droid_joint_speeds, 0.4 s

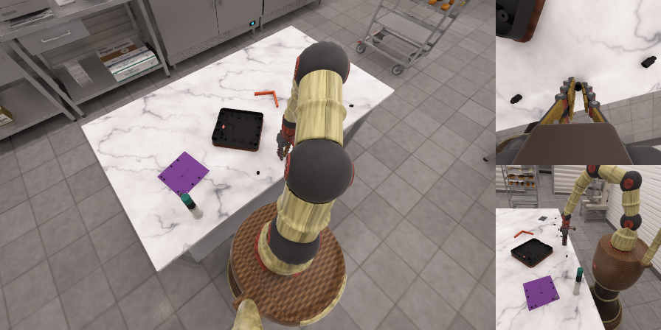R joints 47 20 50 88 0 21 -32, 369 -360 37, 0 0 -100, -25 -97 0, 14. Torso joints 269. Base. Camera 28 145 983, 38 -30 -88, -62 -78 0

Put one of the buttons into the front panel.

[-0.10, -0.14, -0.08, 0.07, 0.00, 0.15, 0.15, 0.93, 0.000, 0.000, 0.000, 0.000]
